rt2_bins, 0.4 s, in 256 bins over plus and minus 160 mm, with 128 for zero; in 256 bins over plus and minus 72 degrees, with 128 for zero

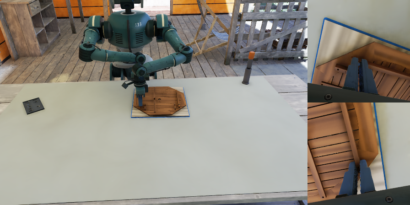R 322 61 32, 13 -1 -99, -1 -100 1, 7. L 481 59 40, 1 -1 -100, -100 -9 -1, 5. Base. Camera 1610 95 793, -83 3 -55, 5 100 -1

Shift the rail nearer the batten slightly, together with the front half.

0 129 121 127 127 128 128 255 128 128 128 128 129 132 255 128 128 128
